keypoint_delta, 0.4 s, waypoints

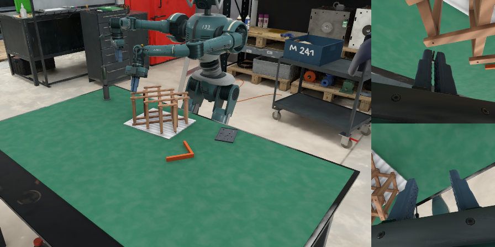R -394 520 1908, -1 100 0, -49 0 87, 46. L -271 610 1629, -15 88 -45, 95 0 -31, 6. Base. Camera 821, 0 44 90, 100 -1 0

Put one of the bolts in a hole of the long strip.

R500500500 L500505498494500503505500499 B500500500
